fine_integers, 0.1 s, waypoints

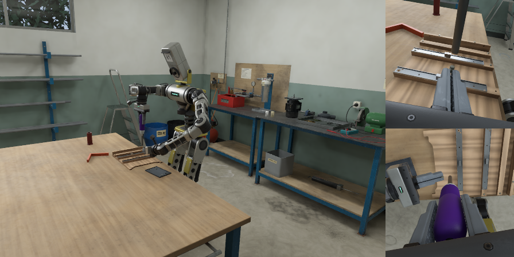R 424 87 289, 1 0 -100, 17 -98 0, 34. L 421 119 101, 14 -95 -27, -99 -12 -10, 2. Base. Camera 1187 1719 708, -57 -78 -25, -81 58 3
42397,8698,28885,31262,2734,220,3353,42106,11872,10079,14769,-14202,12240,155,0,0,0

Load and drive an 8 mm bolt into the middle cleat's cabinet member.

41527,9426,28811,31294,2761,328,2367,41890,10815,9821,14655,-12710,12351,4,7,-1,-2
